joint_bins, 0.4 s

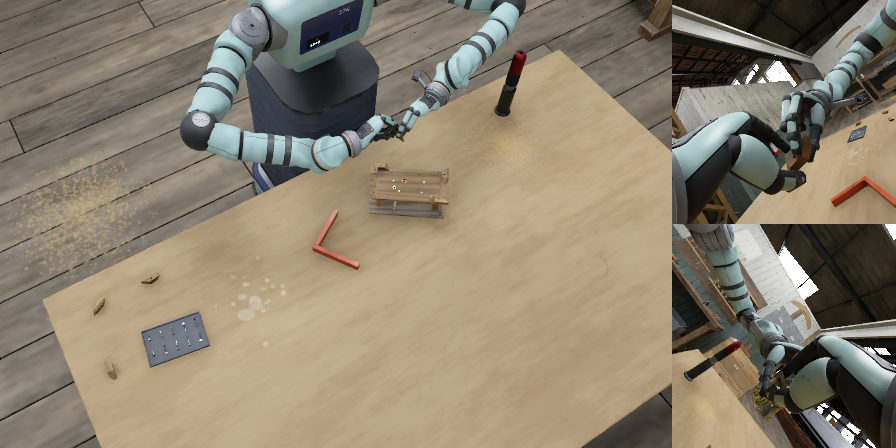R joints 78 69 -75 112 7 33 48, 463 -32 253, 14 77 -62, -9 63 77, 3, tips 14 28 104, 13 49 105, 6 38 52. L joints 75 62 -67 119 -136 8 -134, 477 -18 252, 14 -69 -71, -40 61 -68, 16, tips 12 -19 105, 13 -59 105, 5 -36 63. Torso joints 199. Base. Camera 1254 -688 1492, -44 27 -86, 53 85 0

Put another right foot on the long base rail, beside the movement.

128 128 128 128 128 128 128 0 128 128 128 128 128 128 128 128 128 128 128 128 128 128 128 128 0 129 118 126 129 136 126 129 128 126 128 128 128 128
